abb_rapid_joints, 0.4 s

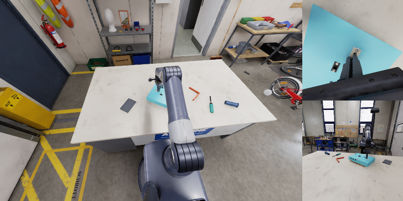R joints 0 76 43 0 61 78, 686 2 82, -1 0 -100, 98 20 -1, 5. Torso joints 586. Base. Head -6 54. Camera 14 146 843, 58 -6 -81, -10 -99 0
MoveAbsJ [-0.3,76.4,42.9,-0.3,60.7,78.5], vmax, fine, tool0;
g_MoveTo 4.6;
Set_torso [586.4];
Set_base [0.0,0.0,0.0];
Set_head [-5.9,53.9];

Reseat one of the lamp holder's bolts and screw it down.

MoveAbsJ [-0.1,76.4,43.0,0.3,60.5,78.1], vmax, fine, tool0;
g_MoveTo 19.6;
